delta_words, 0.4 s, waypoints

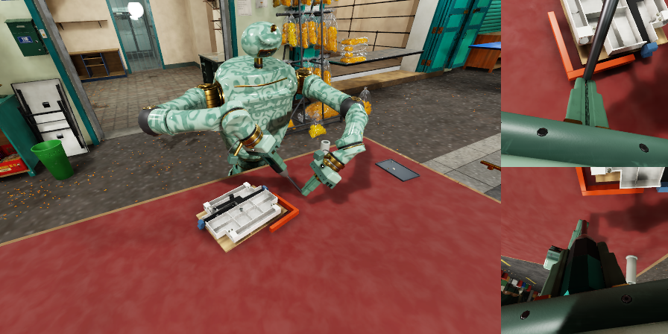R 67 392 593, 57 81 10, -58 32 74, 33. L 166 514 608, -63 77 -11, -17 0 99, 2. Base. Camera 598, -3 55 83, 100 5 0

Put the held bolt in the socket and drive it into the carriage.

R up 2 away 1 tipaway 9 cw 14 tipleft 2 close 33 L up 1 away 1 tipaway 0 close 1 B500500500
